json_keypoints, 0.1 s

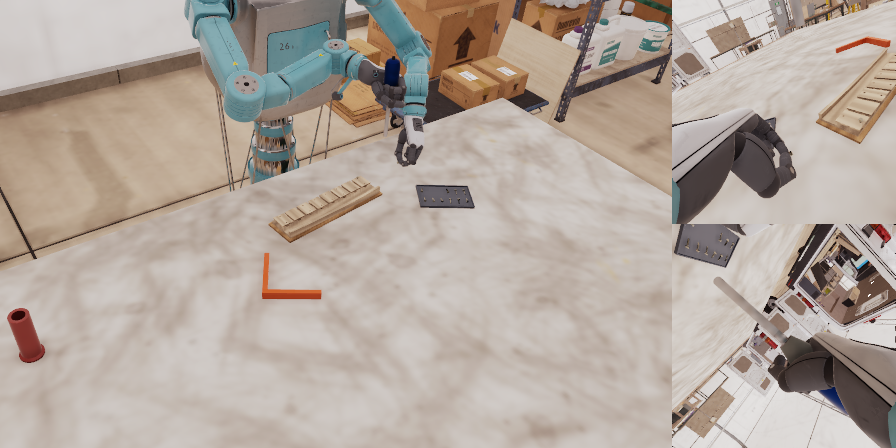R 537 22 312, 93 -35 -4, 35 94 -2, 0, tips 37 64 103, 20 34 73, 6 33 72. L 457 138 41, -6 -32 -94, -98 22 -1, 0, tips 18 -40 106, 19 -52 108, 6 -43 70. Base. Camera 1548 -922 1060, -61 47 -64, 57 82 6
{"right": {"points": [425.2, 64.1, 317.6, 533.8, 12.3, 312.5, 540.8, 31.0, 312.1], "thumb": [36.8, 63.6, 102.5], "index": [19.5, 33.9, 73.3], "middle": [5.6, 32.8, 72.3]}, "left": {"points": [465.0, 177.4, 153.8, 447.7, 140.6, 40.5, 467.2, 136.2, 40.7], "thumb": [17.6, -40.0, 106.5], "index": [19.0, -52.3, 107.8], "middle": [6.4, -43.3, 69.7]}, "base": [0.0, 0.0, 0.000]}

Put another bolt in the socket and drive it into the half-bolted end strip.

{"right": {"points": [425.0, 63.9, 318.9, 533.6, 12.2, 313.0, 540.6, 30.9, 312.6], "thumb": [34.5, 65.6, 102.0], "index": [21.5, 46.8, 56.3], "middle": [5.4, 43.7, 57.1]}, "left": {"points": [457.0, 155.6, 139.7, 445.4, 144.0, 20.4, 465.4, 142.6, 20.3], "thumb": [17.7, -41.2, 105.8], "index": [19.0, -50.7, 106.9], "middle": [6.4, -43.5, 69.9]}}
